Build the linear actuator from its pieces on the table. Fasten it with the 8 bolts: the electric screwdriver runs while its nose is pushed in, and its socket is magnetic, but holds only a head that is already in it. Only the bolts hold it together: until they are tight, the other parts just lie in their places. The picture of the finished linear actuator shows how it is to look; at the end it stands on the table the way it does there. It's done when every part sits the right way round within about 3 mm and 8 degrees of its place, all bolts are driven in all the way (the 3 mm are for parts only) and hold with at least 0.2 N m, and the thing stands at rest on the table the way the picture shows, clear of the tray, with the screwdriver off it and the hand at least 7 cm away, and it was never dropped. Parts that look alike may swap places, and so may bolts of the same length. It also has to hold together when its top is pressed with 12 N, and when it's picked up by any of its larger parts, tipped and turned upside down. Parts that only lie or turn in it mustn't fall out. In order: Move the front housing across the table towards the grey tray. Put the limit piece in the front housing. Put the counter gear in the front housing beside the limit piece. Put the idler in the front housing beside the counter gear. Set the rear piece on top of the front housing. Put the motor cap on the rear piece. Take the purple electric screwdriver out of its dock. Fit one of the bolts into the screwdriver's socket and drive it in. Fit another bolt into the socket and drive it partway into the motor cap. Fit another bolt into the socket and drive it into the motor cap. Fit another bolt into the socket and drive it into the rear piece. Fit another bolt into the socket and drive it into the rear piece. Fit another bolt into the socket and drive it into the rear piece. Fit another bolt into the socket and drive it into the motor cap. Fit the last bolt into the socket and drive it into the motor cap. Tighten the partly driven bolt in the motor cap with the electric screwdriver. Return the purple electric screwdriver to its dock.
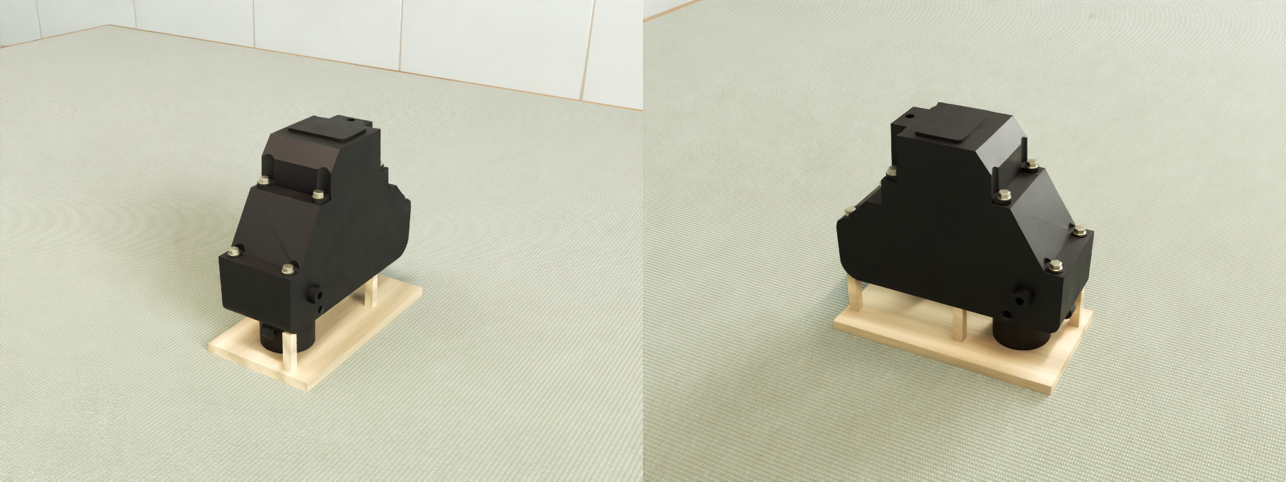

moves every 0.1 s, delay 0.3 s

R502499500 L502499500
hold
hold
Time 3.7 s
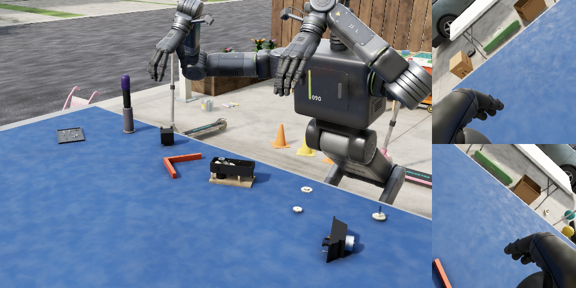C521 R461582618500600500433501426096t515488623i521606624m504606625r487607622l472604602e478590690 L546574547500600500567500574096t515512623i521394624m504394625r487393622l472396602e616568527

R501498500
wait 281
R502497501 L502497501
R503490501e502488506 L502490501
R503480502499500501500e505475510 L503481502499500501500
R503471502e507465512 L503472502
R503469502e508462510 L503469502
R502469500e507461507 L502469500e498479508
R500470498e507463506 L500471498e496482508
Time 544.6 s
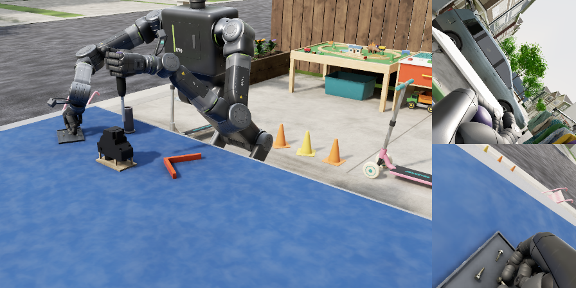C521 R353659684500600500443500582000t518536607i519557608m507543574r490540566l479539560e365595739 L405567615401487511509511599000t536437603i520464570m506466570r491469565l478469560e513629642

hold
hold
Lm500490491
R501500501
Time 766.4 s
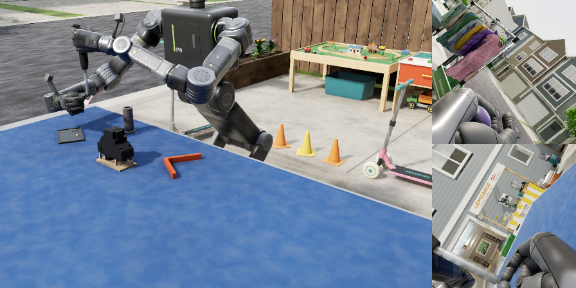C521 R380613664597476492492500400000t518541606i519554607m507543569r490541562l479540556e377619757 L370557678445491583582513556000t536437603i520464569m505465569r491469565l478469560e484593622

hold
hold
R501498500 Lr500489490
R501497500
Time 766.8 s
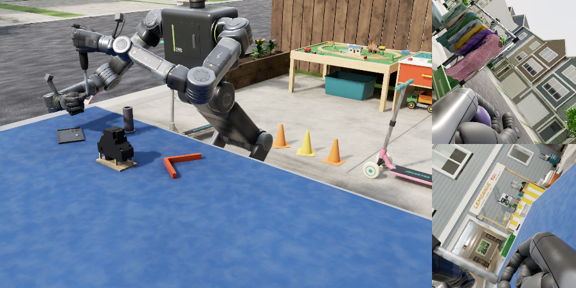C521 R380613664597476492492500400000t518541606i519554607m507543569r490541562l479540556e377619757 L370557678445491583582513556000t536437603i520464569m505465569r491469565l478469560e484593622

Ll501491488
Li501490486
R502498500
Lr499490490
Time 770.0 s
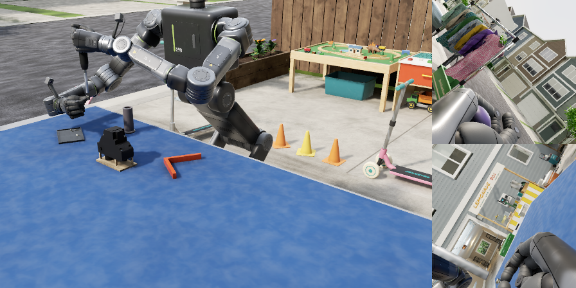C521 R380616663597476492492500400000t518541606i519554607m507543569r490541562l479540556e378620756 L370557678445491583582513556000t536437603i520464569m505465569r491469565l478469560e484593622

Lr500489491
hold
hold
hold
Lm500490492
Li502491486r499490490
hold
hold
hold
Lr498490490
hold
hold
hold
hold
hold
Ll500492489
hold
hold
Li501490486
Lr499489490
hold
hold
hold
hold
hold
hold
hold
hold
hold
hold
hold
Lm501490491
Lr500489490l501491488
hold
Li502490486
Lm500490492
hold
Lm499490492r499489490
hold
hold
Lr498489490
hold
hold
hold
hold
hold
Ll500492489
hold
hold
hold
hold
hold
hold
Li501490486
hold
hold
hold
hold
hold
hold
hold
hold
hold
hold
hold
Lr499489491
hold
hold
hold
Ll501491488
hold
hold
Lm500490492r499490490
hold
hold
Li502490487
hold
hold
hold
hold
hold
hold
hold
hold
hold
hold
Li501490486l500492489
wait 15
Li502491486
hold
hold
hold
hold
hold
hold
hold
Ll501491488
hold
hold
hold
hold
hold
Li501491486
hold
hold
hold
hold
hold
hold
hold
hold
Ll500492489
hold
hold
hold
hold
hold
hold
hold
hold
hold
hold
hold
hold
hold
hold
Li501491485
hold
hold
hold
hold
hold
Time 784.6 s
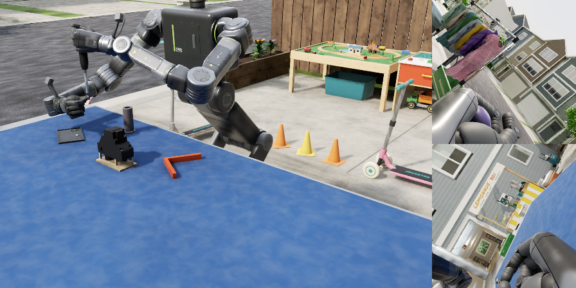C521 R380616663597476492492500400000t518541606i519554607m507543569r490541562l479540556e378620756 L370557678445491583582513556000t536437603i520464569m506465569r491469565l478469560e484593622

hold
hold
hold
hold
Ll501491488
hold
hold
Li502491486
hold
hold
hold
hold
hold
hold
hold
hold
hold
Ll500491489
hold
Li501490486
hold
hold
hold
Lm500490491
hold
hold
hold
hold
Lm500490492
hold
hold
hold
hold
Ll500492488
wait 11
Ll501491488
Li502490487
hold
hold
hold
hold
hold
hold
hold
Lm499490492
hold
hold
hold
Lm500490492
R502497500 Li501490486
R502495500
R502494500500501500500
R501494500
R501493501
R501493501
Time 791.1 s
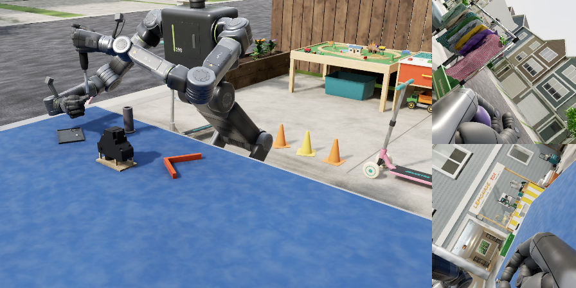C521 R380616663597476492492500400000t518541606i519554607m507543569r490541562l479540556e378620756 L370557678445491583582513556000t536437603i520464569m505465569r491469565l478468560e484593622

R501495500
R501497500
hold
R501498501
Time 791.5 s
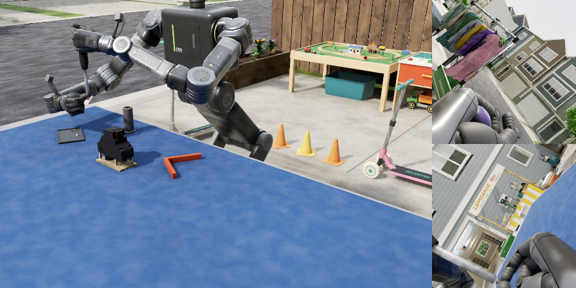C521 R380614664597475492491500400000t518541606i519554607m507543569r490541562l479540556e378620757 L370557678445491583582513556000t536437603i520464569m505465569r491469565l478468560e484593622

R501498501
R501497501 Ll500492489
hold
R502497500 Lm500490492
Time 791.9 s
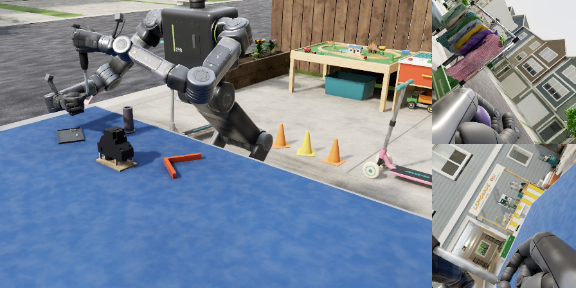C521 R380613663597475492491500400000t518541606i519554607m507543569r490541562l479540556e378619757 L370557678445491583582513556000t536437603i520464569m505465569r491469565l478468560e484593622

hold
R502497500 Li502491486
Ri500499499
hold
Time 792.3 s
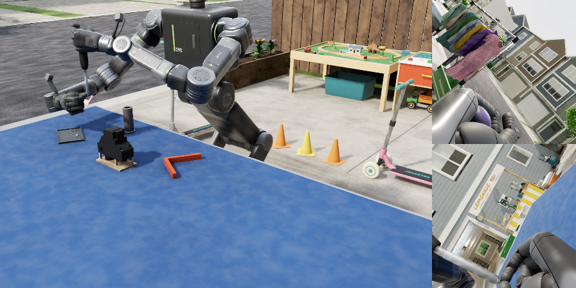C521 R380613664597475492491500400000t517541606i519554607m507543569r490541562l479540556e378619757 L370557678445491583582513556000t536437603i520464569m505465569r491469565l478469560e484593622

R501498500500501501500
Rt501500500
hold
hold
R501497500
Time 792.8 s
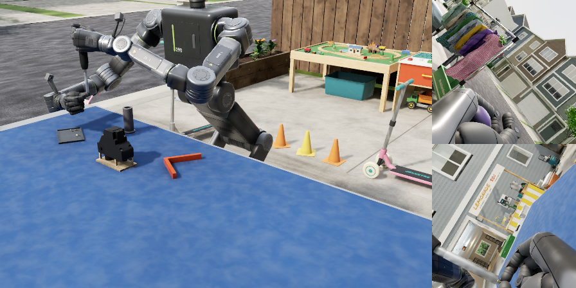C521 R380613664597476491491500400000t517541606i519554607m507543569r490541562l479540556e378619757 L370557678445491583582514556000t536437603i520464569m505465569r491469565l478469560e484592622

R502496500
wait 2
R501497500 L502500500
Ll501491488
R501499500
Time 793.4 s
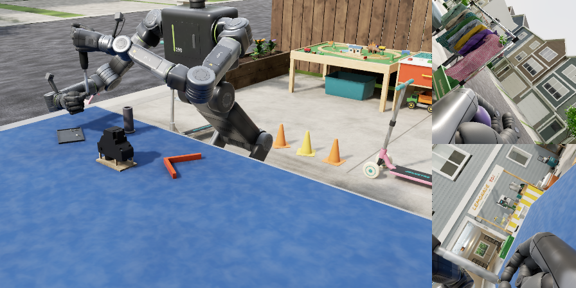C521 R380612664597476491490500400000t517541606i519554607m507543569r490541562l479540556e378619758 L370557678445491583582514556000t536437603i520464569m505465569r491469565l478469560e484592622

R502501500
R502503500
R502505500t501501500
R501506501 Li501491486
R502506501
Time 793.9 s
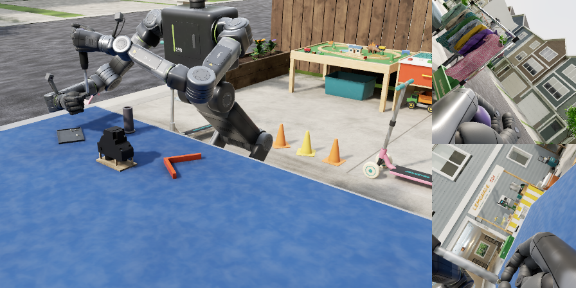C521 R380613663597476491490500400000t517541606i519554607m507543569r490541562l479540556e378620758 L370557678445491583582514556000t536437603i520464569m505465569r491469565l478468560e484592622

hold
R502501500
hold
Lm500490491
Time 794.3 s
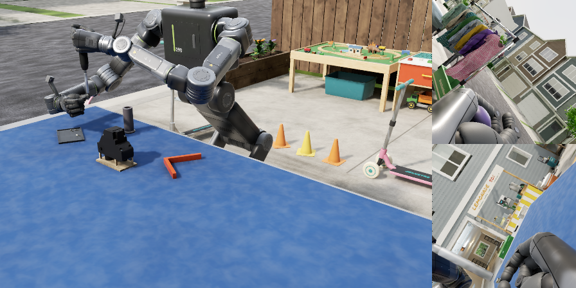C521 R380615664597476491490500400000t518541606i519554607m507543569r490541562l479540556e378620757 L370557678445491583582513556000t536437603i520464569m505465569r491469565l478468560e484593622

hold
hold
Ll500492489
hold
hold
Lm500490492
hold
hold
hold
hold
hold
hold
hold
hold
hold
hold
hold
hold
Ll501491488
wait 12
Ll500492488
hold
hold
hold
hold
hold
L502496501
L502493501
L504488499500499501500m499490492
L507485495502496503500
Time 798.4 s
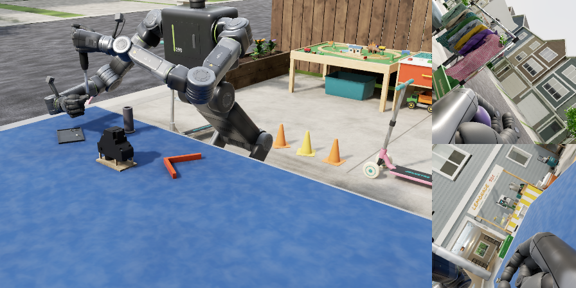C521 R380616664597476491490500400000t518541606i519554607m507543569r490541562l479540556e378620757 L370557678445491583582513556000t536437603i520464569m506465569r491469565l478469560e484593622

L511483491505492505500
L516483487508488507500e501544525
L518484484509486509500m500490492
L519485482510485509500e500548538
